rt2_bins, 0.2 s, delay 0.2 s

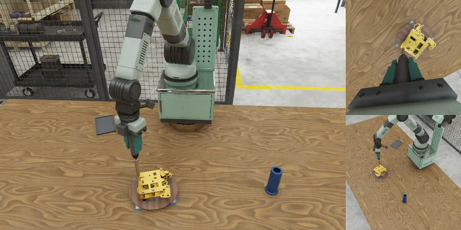R 435 -159 201, 0 0 -100, 50 87 0, 30. Camera 1105 63 806, -82 -10 -57, -10 99 -3

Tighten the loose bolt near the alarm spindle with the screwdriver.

0 128 128 127 128 128 128 254
